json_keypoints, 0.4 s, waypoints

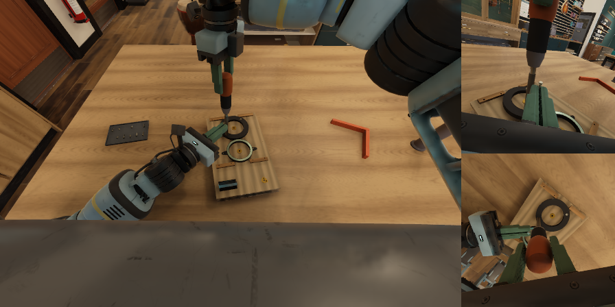R 561 23 229, -10 -1 -100, 86 -51 -8, 37. L 514 30 112, 77 -63 -9, -64 -77 0, 2. Base. Camera 195 1 494, 51 1 -86, 1 -100 0
{"right": {"points": [573.1, 24.4, 348.9, 536.9, 37.3, 231.7, 585.5, 8.7, 227.2]}, "left": {"points": [421.4, 105.7, 123.3, 506.6, 21.2, 112.5, 520.5, 38.0, 112.5]}, "base": [0.0, 0.0, 0.000]}

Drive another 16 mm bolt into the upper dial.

{"right": {"points": [555.3, 21.8, 349.9, 541.5, 26.6, 230.4, 558.8, 16.6, 229.6]}, "left": {"points": [421.5, 105.7, 123.3, 507.3, 21.9, 112.4, 520.0, 37.3, 112.4]}, "base": [0.0, -0.1, 0.000]}
